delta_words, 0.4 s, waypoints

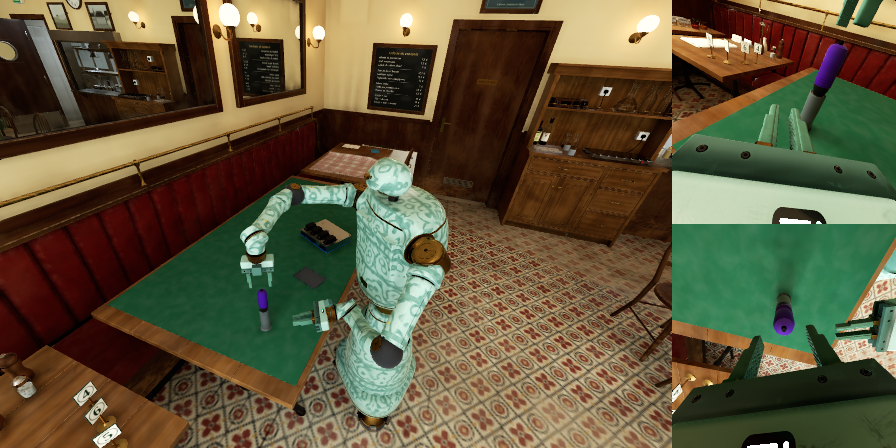R -250 748 784, 0 100 0, 99 0 15, 60. L -114 873 723, -98 15 -14, -14 0 99, 15. Base. Camera 996, 2 52 86, 100 -4 0

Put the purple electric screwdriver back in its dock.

done
